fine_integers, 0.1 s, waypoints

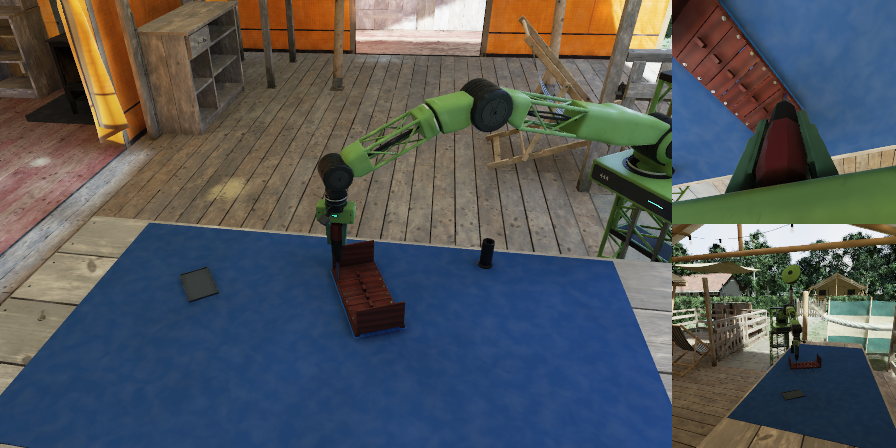R 1152 -166 161, 2 2 -100, 83 -56 0, 34. Base. Camera 1643 1026 1097, -32 -77 -56, -92 40 -3
115161,-16598,16057,-27624,-14710,-433,3389,0,0,0

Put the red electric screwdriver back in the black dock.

115075,-16567,17856,-27662,-14695,-222,127,-22,25,0
